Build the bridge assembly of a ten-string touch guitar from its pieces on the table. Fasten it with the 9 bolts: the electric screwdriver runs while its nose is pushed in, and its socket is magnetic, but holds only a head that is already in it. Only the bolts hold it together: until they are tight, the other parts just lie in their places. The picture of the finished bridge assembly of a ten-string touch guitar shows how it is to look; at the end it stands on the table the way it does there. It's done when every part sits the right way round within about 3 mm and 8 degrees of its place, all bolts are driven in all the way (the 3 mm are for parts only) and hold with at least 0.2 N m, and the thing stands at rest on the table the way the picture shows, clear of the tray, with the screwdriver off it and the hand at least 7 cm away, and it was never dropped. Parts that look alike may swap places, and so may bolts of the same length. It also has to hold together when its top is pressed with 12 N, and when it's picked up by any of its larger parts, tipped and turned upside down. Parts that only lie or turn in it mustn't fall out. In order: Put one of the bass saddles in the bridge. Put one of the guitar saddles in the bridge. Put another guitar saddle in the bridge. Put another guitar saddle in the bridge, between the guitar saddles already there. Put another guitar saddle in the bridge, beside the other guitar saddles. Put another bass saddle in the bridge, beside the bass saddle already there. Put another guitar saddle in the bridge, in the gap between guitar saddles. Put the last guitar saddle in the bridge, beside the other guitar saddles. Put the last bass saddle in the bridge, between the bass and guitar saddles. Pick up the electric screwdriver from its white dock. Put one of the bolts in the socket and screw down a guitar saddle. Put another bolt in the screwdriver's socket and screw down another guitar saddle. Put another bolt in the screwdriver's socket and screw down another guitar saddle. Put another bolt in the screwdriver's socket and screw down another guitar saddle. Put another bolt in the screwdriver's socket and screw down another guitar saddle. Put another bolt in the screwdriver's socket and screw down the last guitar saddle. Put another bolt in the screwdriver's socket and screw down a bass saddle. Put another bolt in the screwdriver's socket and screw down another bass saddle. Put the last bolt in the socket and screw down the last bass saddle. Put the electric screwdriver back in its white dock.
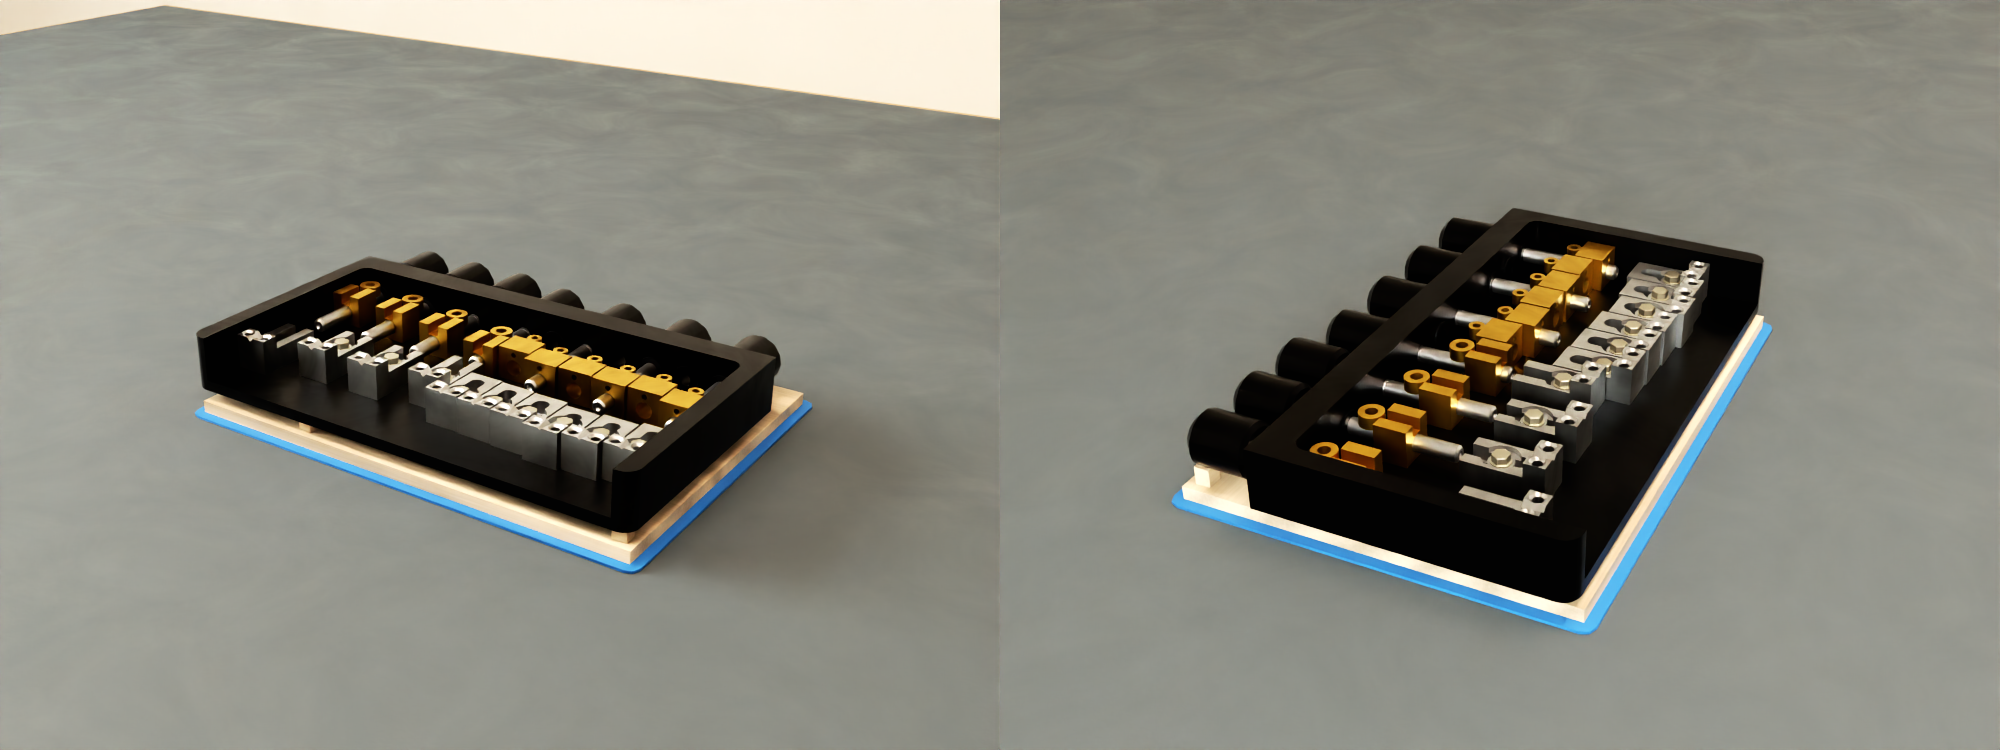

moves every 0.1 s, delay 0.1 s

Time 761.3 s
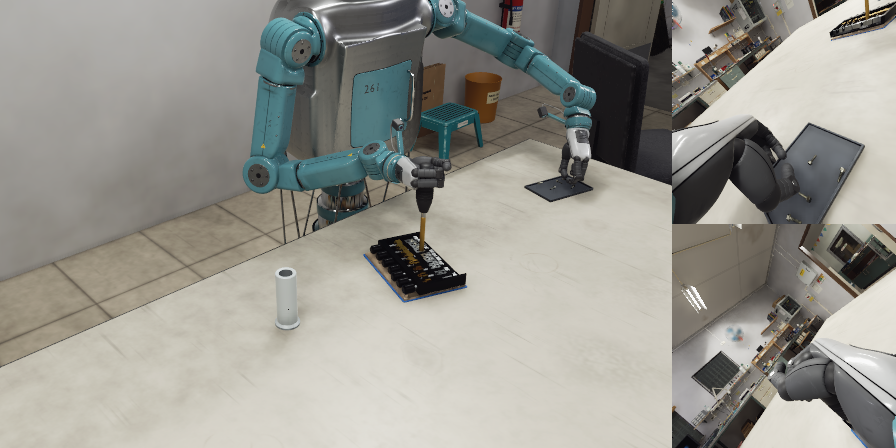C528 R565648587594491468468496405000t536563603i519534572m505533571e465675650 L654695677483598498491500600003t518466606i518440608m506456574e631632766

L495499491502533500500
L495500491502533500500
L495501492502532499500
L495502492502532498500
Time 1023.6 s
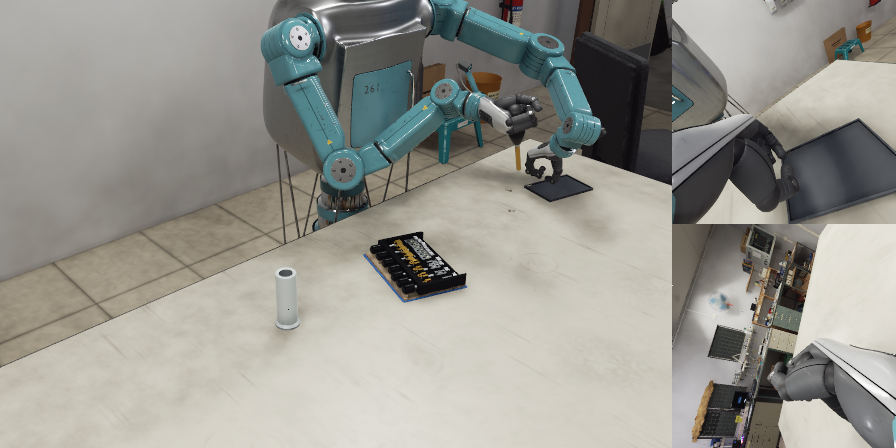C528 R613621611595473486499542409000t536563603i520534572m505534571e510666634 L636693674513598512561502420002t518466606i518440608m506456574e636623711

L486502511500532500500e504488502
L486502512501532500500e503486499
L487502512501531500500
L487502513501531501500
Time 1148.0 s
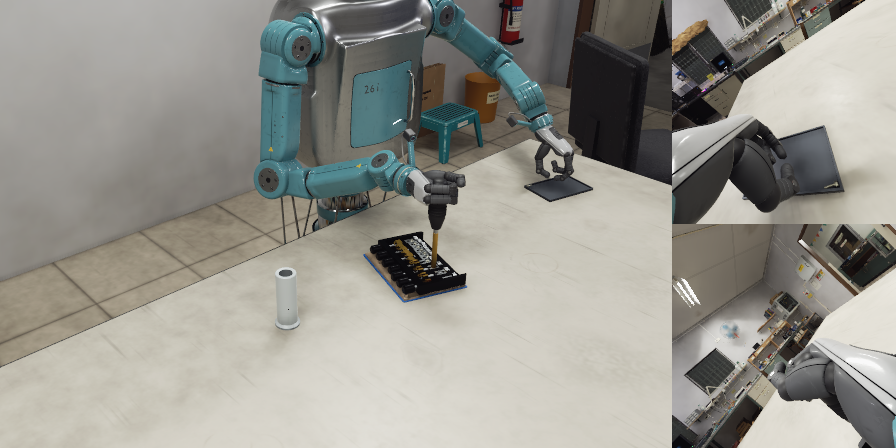C528 R570648570595494468468498405000t536563603i520534572m505533571e472674641 L646696682492598485421503561003t518466606i518440608m507457574e620642776

R499499499
R499498499
Rm500511486
R500499500i501510485
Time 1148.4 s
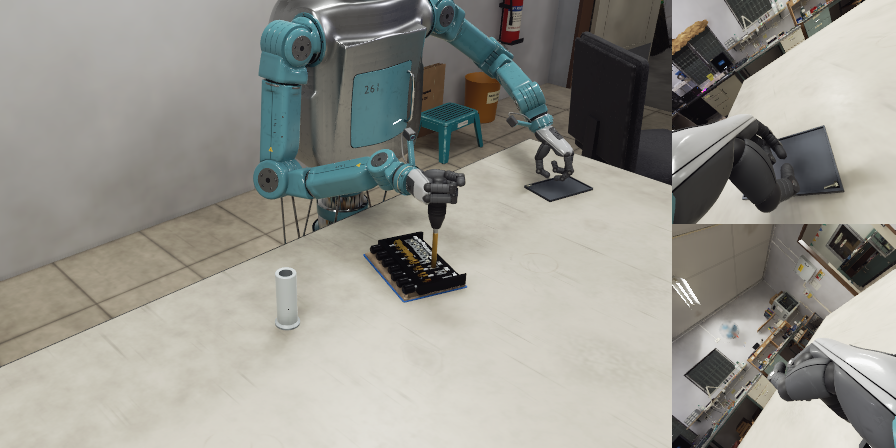C528 R569648570595494468468498405000t536563603i520534572m506533571e472674641 L646696682492598485421503561003t518466606i518440608m507457574e620642776

hold
hold
hold
hold
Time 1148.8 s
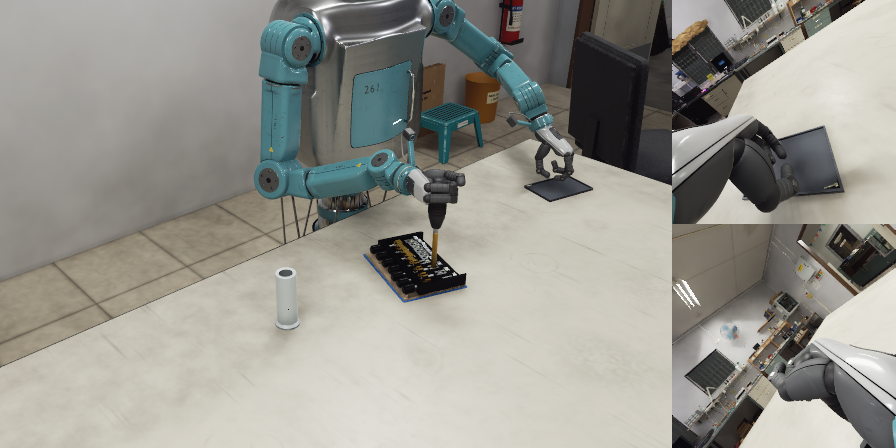C528 R569648570594493468468498405000t536563603i519534572m506533571e473675641 L646696682492598485421503561003t518466606i518440608m507457574e620642776

hold
hold
Ri502510485m500511486
hold
hold
hold
hold
hold
hold
hold
Ri503510485
hold
hold
hold
hold
hold
hold
hold
hold
hold
hold
Ri502510484
hold
hold
hold
hold
hold
hold
Rm500511487
hold
hold
hold
hold
hold
hold
Rm500511486
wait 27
Ri501510484
hold
hold
Rm501510485
hold
L496500500500498500500
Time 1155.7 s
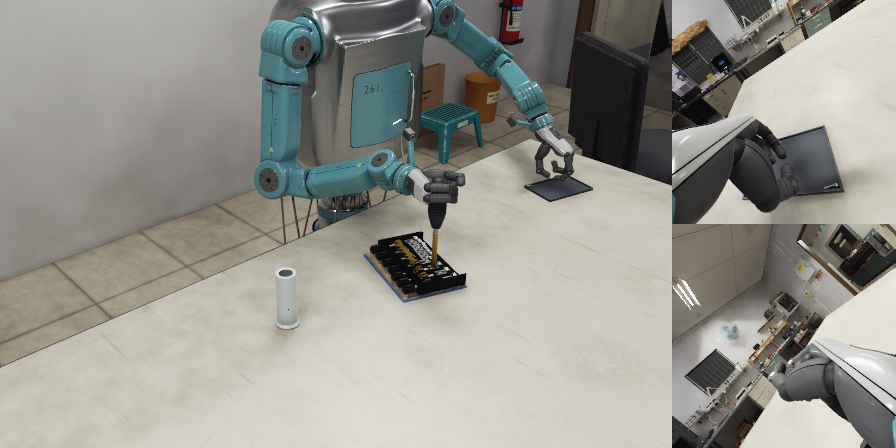C528 R569648570594493468468499405000t535563603i519534572m506533571e473675641 L646696682492598485421503561003t518466606i518440608m507457574e620642776

Ri502510485 L487501499500495500500
L477501498500491500500t500503500i499497500
L468502497500487500500
L468503497500487500500
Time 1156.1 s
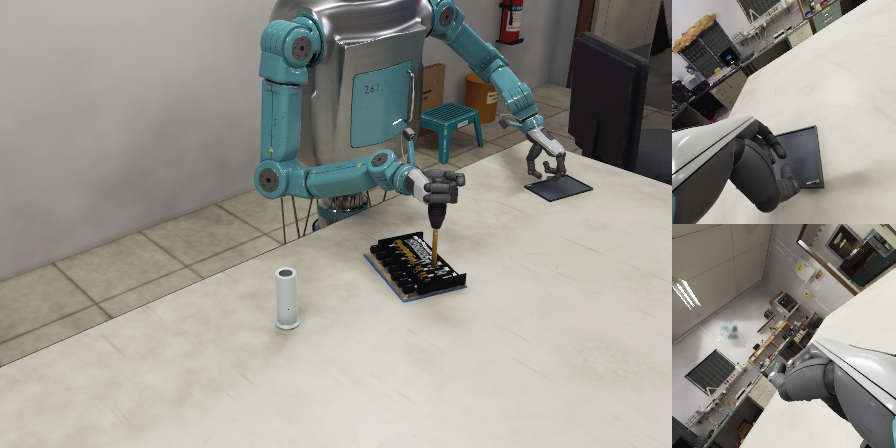C528 R569648570594493468468498405000t535563603i519535572m506533571e473675641 L639696681493598484415503553004t518467606i518439608m507457574e617646776

L479505498500491500500
Rm500511486 L490507499500496500500e493508496
Ri503510484 L496507500
L500506500
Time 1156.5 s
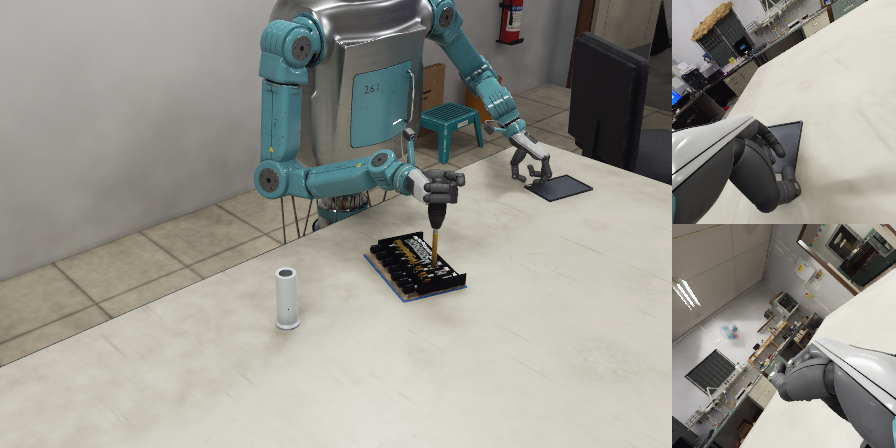C528 R569648570594493468468498405000t535563603i519535572m506533571e473675641 L631698681495598483410503543007t518469606i518437608m507457574e610654773

L500505500
L500503500
hold
L501500500
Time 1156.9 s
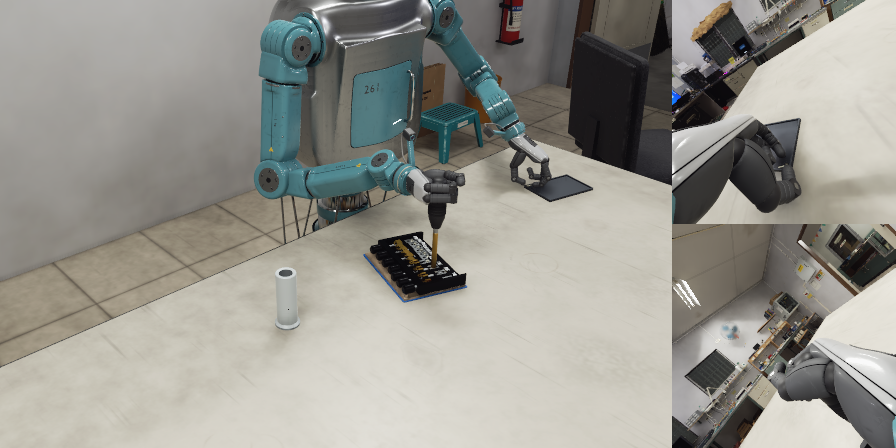C528 R569648570594493468468498405000t536563603i520534572m506533571e473674641 L631700681495598483410503543007t518469606i518437608m507457574e609655773

L503500499500499500500
L504500499
L504500498
L504500498
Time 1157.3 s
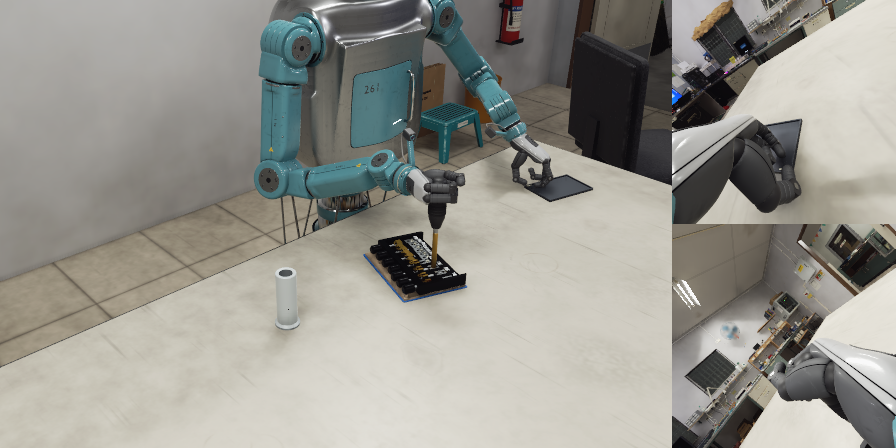C528 R569648570594493468468498405000t536563603i520534572m506533571e473674641 L632700680495598483409503542007t518469606i518437608m507457574e610655772

L504500498
Ri502510485 L504501498
L504502498
L504502499
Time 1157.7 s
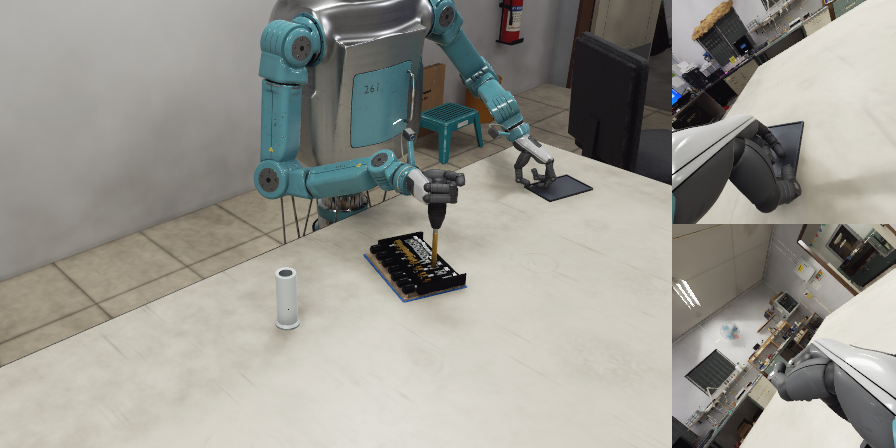C528 R569648570594493468468498405000t536563603i520534572m506533571e473674641 L634700679495598483409503542007t518469606i518437608m507457574e610655771

L503502499
L503501499t500500501
L504501498
L505501498
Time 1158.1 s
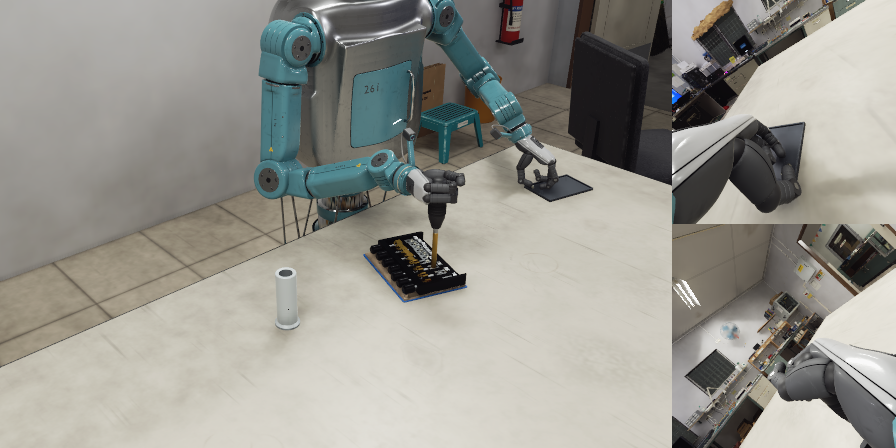C528 R569648570594493468468498405000t536563603i520534572m506533571e473674641 L635701679495598483409503542007t518469606i518437608m507457574e611655771

L506501498
L507501497
L507500497
L507500497
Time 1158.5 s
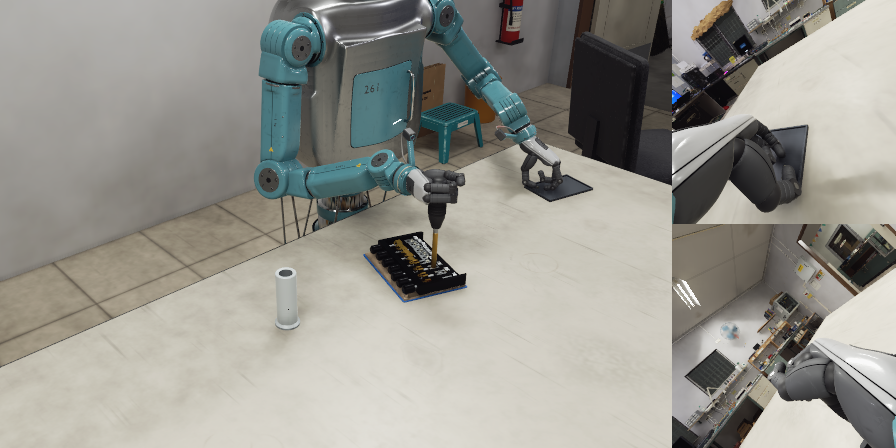C528 R569648570594493468468498405000t536563603i520534572m506533571e473674641 L638701678495598483409503542007t518469607i518437608m507457574e611655769

L507500497
L507500496
L506500497
L505498498
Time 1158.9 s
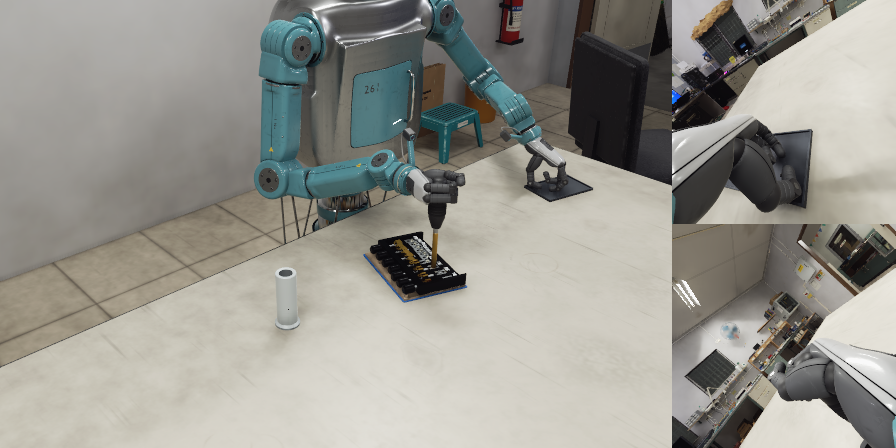C528 R569648570594493468468498405000t536563603i520534572m506533571e473674641 L641701676495598483409503542007t518469607i518437608m507457574e612655768

Ri502510484 L502495499
L499493500
L498490501
L503490503500499500500
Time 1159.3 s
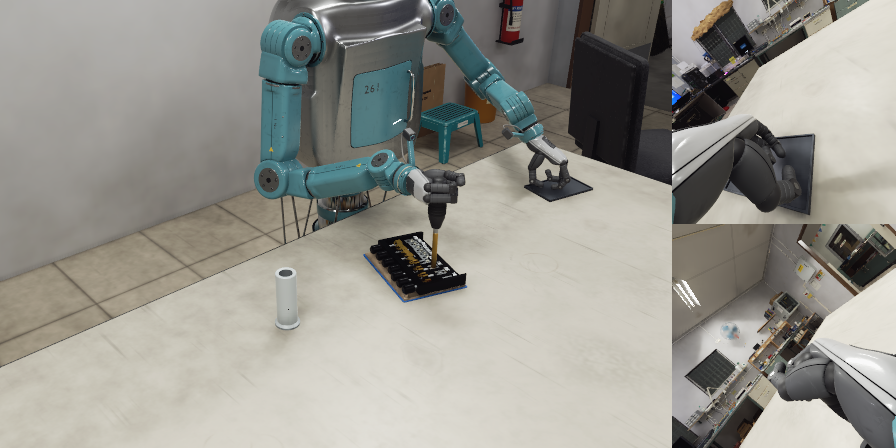C528 R569648570594493468468498405000t536563603i520534572m506533571e473674641 L641699676495598483409503542007t518469607i518437608m507457574e613655767

L517493508500496500500
L528496514500493500500t500499499i500501499e508489507
L532498517500492500500t500497498i501503498m500500499
L528498515500494500500t500494497i501506497m500500497
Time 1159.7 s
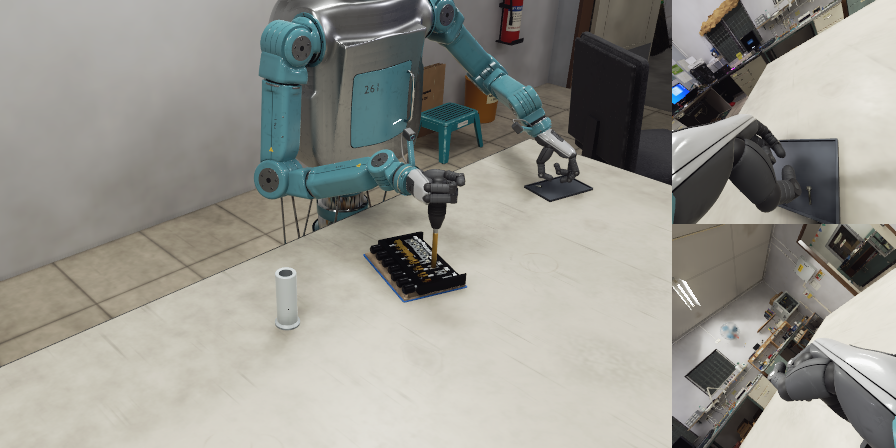C528 R569648570594493468468498405000t536563603i520534572m506533571e473675641 L649696680496598482407503536006t518468606i518437608m507457574e615652769

L515499509500497500500t500492497i501507497
Li501506498m500500497
Lm500500497
Lt500505503i499496503m499500502
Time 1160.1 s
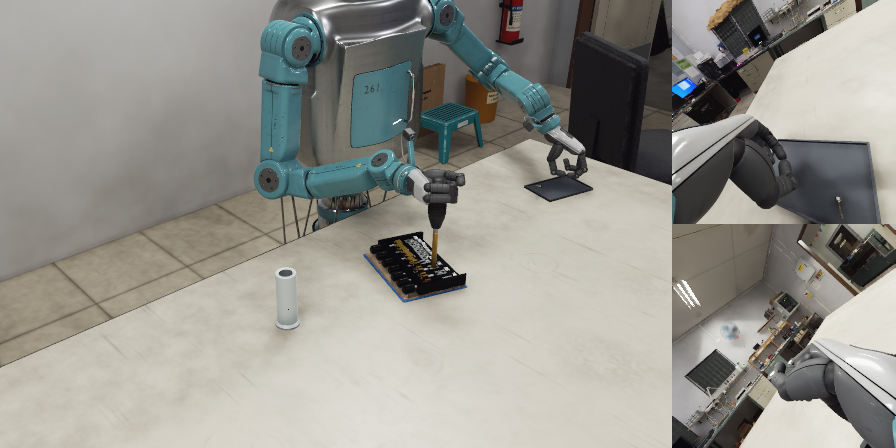C528 R569648570594493468468498405000t536563603i520534572m506533571e473675641 L655696683497598482405503532000t518461603i519445605m507457571e617649771

L500500500m499500502
Lm500499503
Lt500502501m500500502
Lm500500502
Rm499511487
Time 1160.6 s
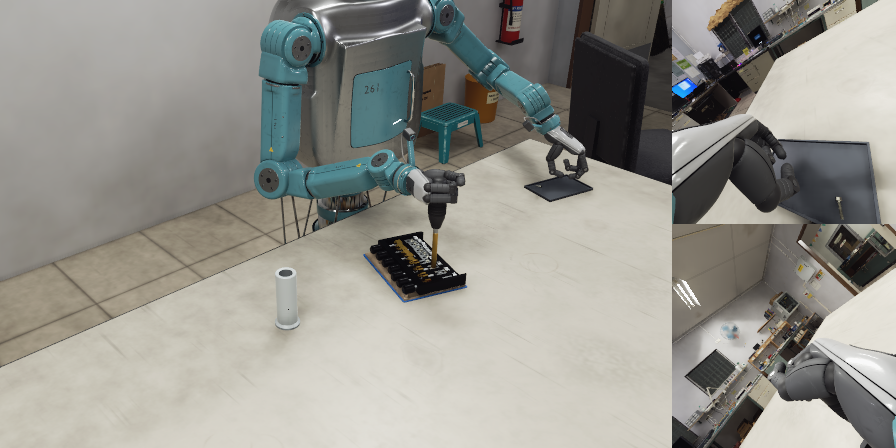C528 R569648570594493468468498405000t536563603i520534572m506533571e473675641 L655696683497598482405503532003t518466606i518440608m506457574e617649771

hold
hold
hold
Rm500511486
hold
hold
Rm501511486
hold
hold
hold
hold
hold
hold
hold
hold
hold
hold
hold
hold
hold
hold
hold
hold
hold
hold
Rm500510486
hold
hold
hold
hold
hold
hold
hold
hold
hold
hold
hold
hold
hold
hold
hold
hold
hold
hold
hold
hold
Rm500510485
hold
hold
hold
hold
hold
Rm500511486
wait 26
Ri502510485
hold
hold
hold
hold
Rm501511487
hold
hold
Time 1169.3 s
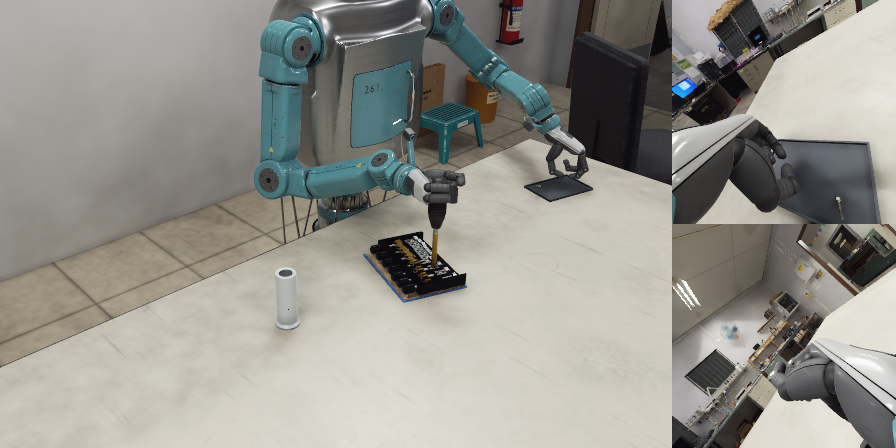C528 R569648570594493468468498405000t536563603i519535572m506534571e473675641 L655696683497598482405503532003t518466606i518440608m506457574e617649771

L499499501500496500500
Rm500511486 L495496504500489500500
L491495508500482501500
L487496512501476502500
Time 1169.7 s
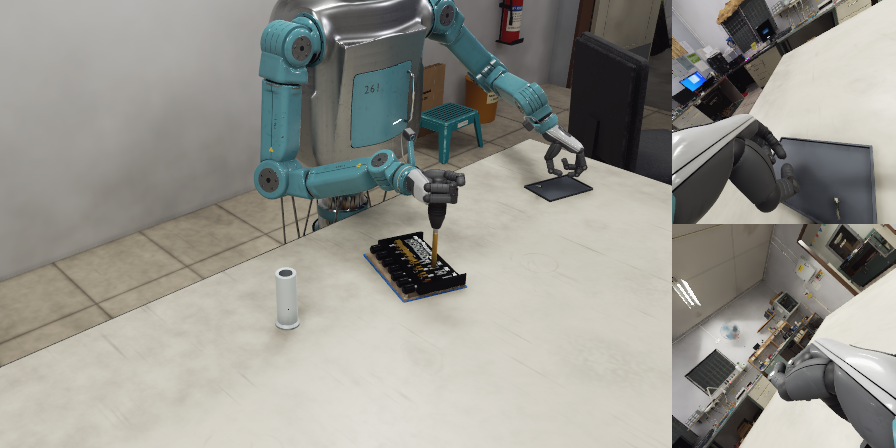C528 R569648570594493468468498405000t536563603i519535572m506534571e472675641 L653695684499598482402503522003t518466606i518440608m506457574e616651770

L486498514501472502500
L485499515500470501500e485519485
L484501515500470501500
L484503515500471502500
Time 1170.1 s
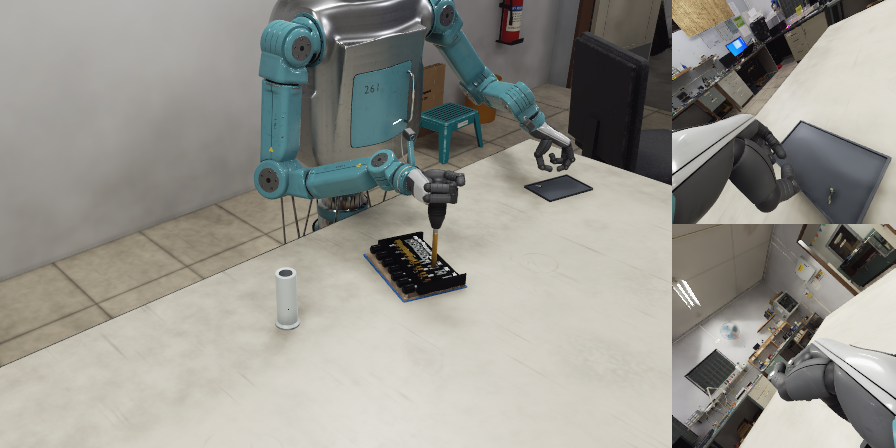C528 R569648570594493468468498405000t536563603i519535572m506534571e473675641 L647694690504598482402500481003t518466606i518440608m506457574e610658765

Ri502510484 L486505513500473502500
L489505510501478501500
L493504506501486501500
hold
